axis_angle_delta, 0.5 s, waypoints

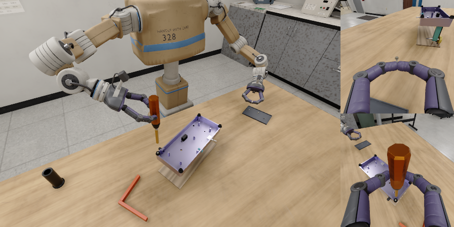R 540 -371 362, 43 75 -50, 87 -49 1, 22, tips 0 -19 145, 0 19 146. L 500 216 130, 55 -78 -31, -82 -58 0, 0, tips 0 6 129, 0 -5 130. Base. Camera 911 -512 717, -65 35 -68, 49 87 -2

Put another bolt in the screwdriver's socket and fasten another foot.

right position: 0.0 0.3 0.2; rotation: 0.87 -0.07 0.49 0.4; gripper: 0.7; thumb: 0.0 2.7 -1.3; index: 0.0 -3.9 -2.2
left position: 0.0 0.3 -0.1; rotation: -1.00 0.01 -0.08 0.2; gripper: 0.0; thumb: 0.0 -0.2 -0.1; index: 0.0 0.4 -0.3
base: 0.0 1.6 0.0
